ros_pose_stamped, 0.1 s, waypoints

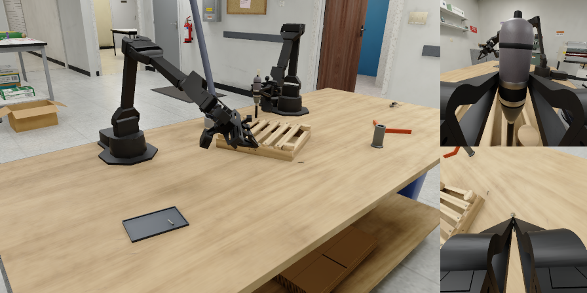R 530 -272 131, 26 66 -70, 77 -58 -26, 2. L 160 110 179, 28 -96 9, -96 -28 -1, 35. Camera 1199 -961 512, -71 59 -37, 64 77 0
right_pose: {position: {x: 0.5304, y: -0.2723, z: 0.1313}, orientation: {x: -0.847, y: -0.366, z: -0.272, w: 0.274}}
right_gripper: {position: 0.0017}
left_pose: {position: {x: 0.1600, y: 0.1098, z: 0.1787}, orientation: {x: 0.537, y: -0.407, z: 0.592, w: 0.443}}
left_gripper: {position: 0.0347}

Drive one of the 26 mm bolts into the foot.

right_pose: {position: {x: 0.5293, y: -0.2651, z: 0.1337}, orientation: {x: -0.843, y: -0.367, z: -0.276, w: 0.280}}
right_gripper: {position: 0.0000}
left_pose: {position: {x: 0.1600, y: 0.1098, z: 0.1787}, orientation: {x: 0.534, y: -0.402, z: 0.596, w: 0.445}}
left_gripper: {position: 0.0252}
